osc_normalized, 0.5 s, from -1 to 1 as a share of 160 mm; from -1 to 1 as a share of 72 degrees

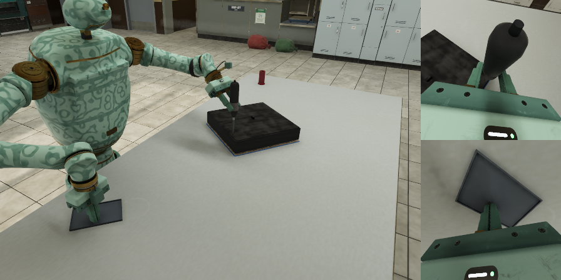R 470 -377 775, 0 0 -100, -3 100 0, 2. L 647 195 955, 74 -17 -65, -22 -98 0, 35. Base. Camera 1084 -761 1407, -43 75 -50, 87 49 0

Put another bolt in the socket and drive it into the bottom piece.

[0.000, 0.000, 0.000, 0.000, 0.000, 0.000, 1.00, -0.004, -0.005, -0.010, 0.000, 0.000, 0.000, 0.53, 0.000, 0.000, 0.000]
